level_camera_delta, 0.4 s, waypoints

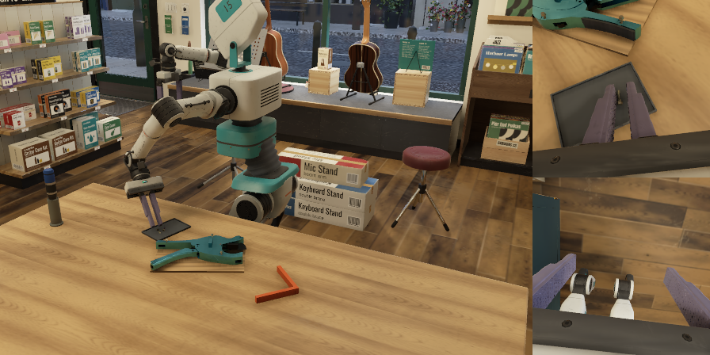R -444 600 2385, 0 100 0, 45 0 89, 128. L -379 832 1623, 37 71 -60, -85 0 -52, 16. Base. Camera 868, 0 37 93, 100 -1 0

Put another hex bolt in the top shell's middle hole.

R500500500 L504501506496498497500 B500500500
